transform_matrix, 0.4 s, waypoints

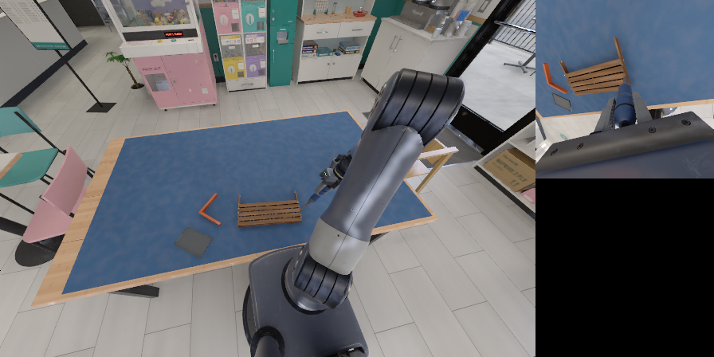R 371 -170 192, 4 38 -93, -10 -92 -38, 30. Base. Camera 13 137 835, 59 -12 -80, -20 -98 0
matrix: 0.994 -0.101 0.041 0.371 -0.108 -0.920 0.377 -0.170 -0.001 -0.379 -0.925 0.192; gripper: 0.030
base: 0.000 0.000 0.000

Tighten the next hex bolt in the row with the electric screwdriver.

matrix: 0.994 -0.100 0.038 0.370 -0.107 -0.922 0.372 -0.167 -0.002 -0.374 -0.927 0.202; gripper: 0.000
